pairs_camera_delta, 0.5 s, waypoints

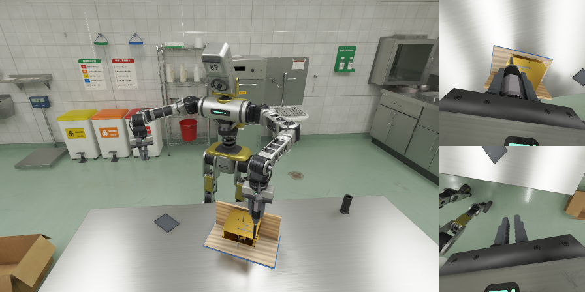R -400 59 1235, 1 90 44, -90 20 -38, 12. L 140 254 884, 0 91 42, -93 -15 33, 33. Base. Camera 1650, 0 -90 -44

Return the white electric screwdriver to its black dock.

R: position x=+0 y=+1 z=-1 rotation rx=+0.1 ry=+0.0 rz=+0.0 | L: position x=-1 y=-46 z=-22 rotation rx=-0.1 ry=+0.1 rz=+0.1 grip=-10 | base forward=+0 left=+0 turn_left=+0.0
